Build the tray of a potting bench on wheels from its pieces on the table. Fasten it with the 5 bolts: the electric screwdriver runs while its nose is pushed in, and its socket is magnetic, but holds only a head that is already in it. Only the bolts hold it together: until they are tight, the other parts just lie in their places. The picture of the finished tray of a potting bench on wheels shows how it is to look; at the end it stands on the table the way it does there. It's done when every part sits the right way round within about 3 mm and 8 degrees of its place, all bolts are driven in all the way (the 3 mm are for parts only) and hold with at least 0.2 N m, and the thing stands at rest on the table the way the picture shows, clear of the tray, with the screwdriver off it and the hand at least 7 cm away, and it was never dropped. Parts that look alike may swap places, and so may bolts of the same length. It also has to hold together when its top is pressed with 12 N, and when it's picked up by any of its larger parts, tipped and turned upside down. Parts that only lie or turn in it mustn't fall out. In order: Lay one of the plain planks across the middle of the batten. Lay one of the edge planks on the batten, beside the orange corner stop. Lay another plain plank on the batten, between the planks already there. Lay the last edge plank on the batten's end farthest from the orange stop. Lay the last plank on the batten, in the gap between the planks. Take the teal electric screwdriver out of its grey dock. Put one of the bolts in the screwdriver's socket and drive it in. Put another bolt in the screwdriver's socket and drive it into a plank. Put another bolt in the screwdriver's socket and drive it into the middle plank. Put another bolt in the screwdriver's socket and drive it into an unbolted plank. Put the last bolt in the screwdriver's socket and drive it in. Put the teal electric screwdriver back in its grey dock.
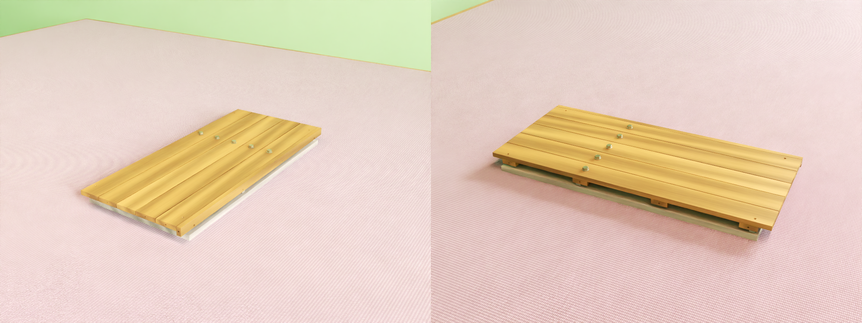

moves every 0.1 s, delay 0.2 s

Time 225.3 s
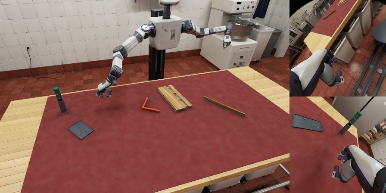C536 R421685502499600500401499483011t518529606i517566608m506544574r490540566l479539560e450636589 L720682736500600500522500598017t517476606i517430608m506457574r490460566l479461559e652645761

B516564568
B519561567
B521556564
B522552561
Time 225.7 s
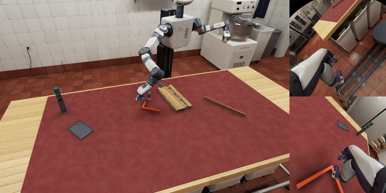C536 R501685489499600500408499461011t518529606i517566608m506544574r490540566l479539560e502636580 L737682786500600500499500600017t517476606i517430608m506457574r490460566l479461559e664645790

B522547557
B522541553
B521537550
B520532546
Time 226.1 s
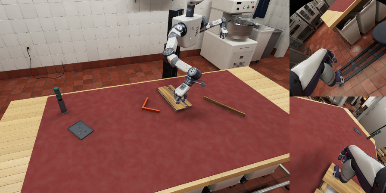C536 R563685487499600500416499445011t518529606i517566608m506544574r490540566l479539560e548636577 L742682820500600500481500598017t517476606i517430608m506457574r490460566l479461559e670645811

B519528542
L499499499 B518524537
B516520532
B513516527
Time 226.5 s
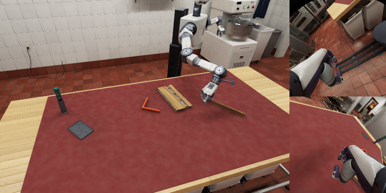C536 R609685489499600500425499434011t518529606i517566608m506544574r490540566l479539560e582636576 L741682844500600500468500595017t517476606i517430608m506457574r490460566l479461559e671645825

B511513523
B509510518
B506506512
B503503507
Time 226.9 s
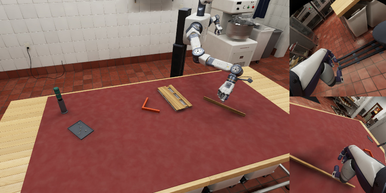C536 R637685492499600500430499428011t518529606i517566608m506544574r490540566l479539560e602636577 L739682857500600500460500592017t517476606i517430608m506457574r490460566l479461559e670645833

hold
hold
hold
hold
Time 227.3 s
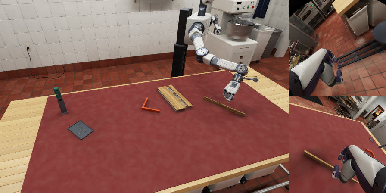C536 R645685493499600500432499426011t518529606i517566608m506544574r490540566l479539560e608636577 L737682861500600500458499591017t517476606i517430608m506457574r490460566l479461559e669645835

hold
hold
hold
hold
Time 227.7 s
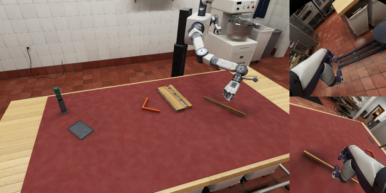C536 R644685493500600500432499427011t518529606i517566608m506544574r490540566l479539560e608636577 L737682861500600500458499591017t517476606i517430608m506457574r490460566l479461559e669645835

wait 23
R500501500t499496500i499504500
R500506499500499500500
R501511499i500503500
R501516499
R501518499t500499500
R500517500
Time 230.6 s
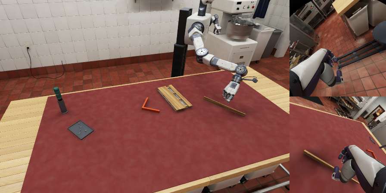C536 R644687493500600500433499426017t517525606i517569608m506544574r490540566l479539560e608637577 L737682861500600500458499591017t517476606i517430608m506457574r490460566l479461559e669645835

R500512501
R499506501
hold
hold
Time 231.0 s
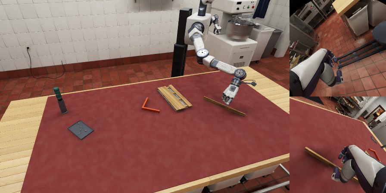C536 R645693493500600500433499426017t517524606i517570608m506544574r490540566l479539560e610639578 L737682861500600500458499591017t517476606i517430608m506457574r490460566l479461559e669645835

hold
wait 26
R501504500t500501500i500498499
R502511500500499500500t500504499i500496498m500500499r500500499l500500499
R502516500t501506498i501494497m500500497r500500497l501500497
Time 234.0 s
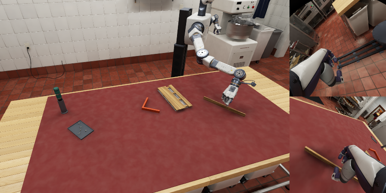C536 R645694493500600500433499426017t517524606i517569608m506544574r490540566l479539560e610639578 L737682861500600500458499591017t517476606i517430608m506457574r490460566l479461559e669645835

R501516500t501507498i501494498
R501512500t500504499i500497499m500500497r500500497l501500497
R502507501t500503500i500497500m500500497r500500497l500500497
R503503503t500503500i500497500m500500497r500500497
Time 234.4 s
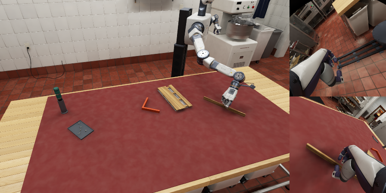C536 R645699493499600500433500425008t518531605i518563605m506544571r490540563l479539557e611641579 L737682861500600500458499591017t517476606i517430608m506457574r490460566l479461559e669645835

R504501504t501504499i501496500m500500497r500500497l500500498
R504500505t501504499i501496500m500500497r500500497l500501498
R505500505t500497502i499503503m500500503r500501505l499501504
R504501505i499504502m500500507r499502505l500500506
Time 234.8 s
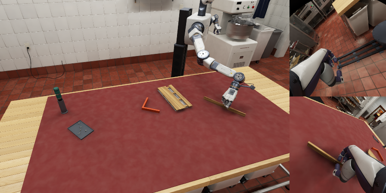C536 R646701494500600500433499425002t518535604i519559605m507544567r490540560l479539554e612642579 L737682861500600500458499591017t517476606i517430608m506457574r490460566l479461559e669645835

R503501503
R502502502t499492501i499507500m500499503r500500502l500500502
R500504501m500500501
R499507500t499490501i499510500
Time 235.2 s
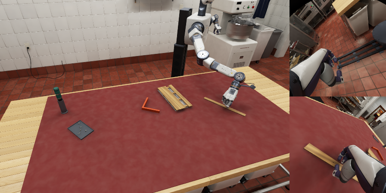C536 R648701496500600500434499425007t518531606i518563608m507544573r490541564l479539559e611643579 L737682861500600500458499591017t517476606i517430608m506457574r490460566l479461559e669645835

R499508500t499492500i499508500r500499501
R500509500t499493500i499507500
R500508500
R500506499
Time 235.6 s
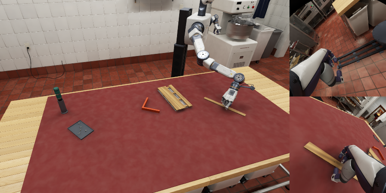C536 R647703496500600500434500425023t516520607i517574608m507544574r490540566l478539560e612644580 L737682861500600500458499591017t517476606i517430608m506457574r490460566l479461559e669645835

R499503499
hold
hold
hold
Rt499499500
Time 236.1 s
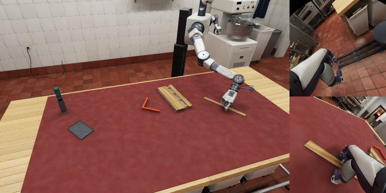C536 R647705496500600500434499425027t516518607i516576607m507544574r490540566l478539560e613644580 L737682861500600500458499591017t517476606i517430608m506457574r490460566l479461559e669645835

hold
hold
Rt500500499
Ri500501500
Rt501500499
Rt501500500
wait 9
Ri500500501
hold
hold
hold
hold
hold
hold
hold
hold
Rt500504500i500496500
R500502501t500502500i500497499
R500504501t500504499i501495498m500500497r500500497l501500498
Rt500506499i501494498
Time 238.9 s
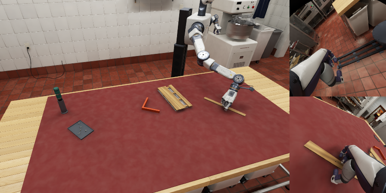C536 R647705496500600499434499425027t516518606i516576608m507544574r490540566l478539560e613644580 L737682861500600500458499591017t517476606i517430608m506457574r490460566l479461559e669645835

Rt500506499i501494499m500500497r500500497l501500497
Rt501506499i501495499m500500497r500500497
Rt501505500i500496500m500500497r500500497l501500498
Rt501505500i500496500m500500497r500500497l500500498
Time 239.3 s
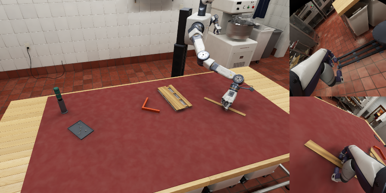C536 R648706496500600500434500425017t516524605i517569606m507544571r490540563l479539557e613645580 L737682861500600500458500591017t517476606i517430608m506457574r490460566l479461559e669645835

Rt500499502i499501502m500500505r500500504l500500504
Rt500498501i500500501l500500504
Rt500501500i500498500m500500502r500501502l500500501
Rt501503499i501495499m500500497r500500497l500500497
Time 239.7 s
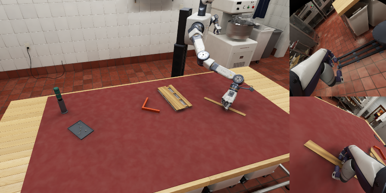C536 R647706496500600500434500425011t517528605i518565606m507543569r490539561l479539556e613645580 L737682861500600500458500591017t517476606i517430608m506457574r490460566l479461559e669645835

Rr500500497
Rt501505499i501493499m500500497r500500497l501501498
R501501500m500500497r500500497l501501498
R501499500t501506498i501493498m500500497l501501498
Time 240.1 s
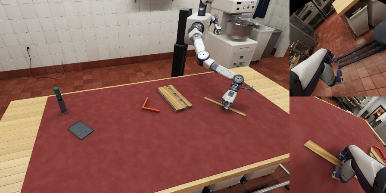C536 R647706496500600500433499425011t517528605i518565606m507543570r490540562l479539556e612645580 L737682861500600500458500591017t517476606i517430608m506457574r490460566l479461559e669645835

R501496501m500500497r500500497l500500498
R500492501m500500497l500500498
R499487500m500500497r500501498l500500498
R499484499t500506497m500501498l500501498
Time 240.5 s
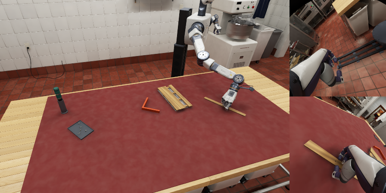C536 R647705496500600500434499425010t518529606i518564608m507544567r490540560l479540554e612644580 L737682861500600500458499591017t517476606i517430608m506457574r490460566l479461559e669645835

R500484499
R500490499m500501499r499501499
hold
R500499500r499501499l500501500
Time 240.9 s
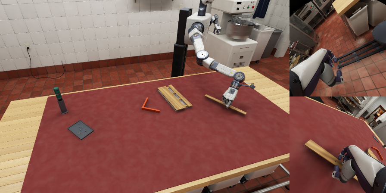C536 R647700496500600500433499425011t518529606i518564608m507544563r491541557l479541551e610643579 L737682861500600500458499591017t517476606i517430608m506457574r490460566l479461559e669645835

Rt499505498r500502499
hold
hold
hold
